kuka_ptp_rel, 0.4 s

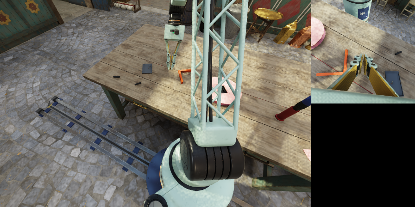R joints 29 41 101 5 69 4, 580 -270 103, -42 32 -85, 59 81 1, 5. Torso joints 6. Base. Camera 41 174 664, 48 -29 -83, -51 -86 0

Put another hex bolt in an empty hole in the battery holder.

PTP_REL {A1 5.17, A2 2.70, A3 -1.53, A4 -4.53, A5 9.36, A6 -4.64}
GRIP(0.3)
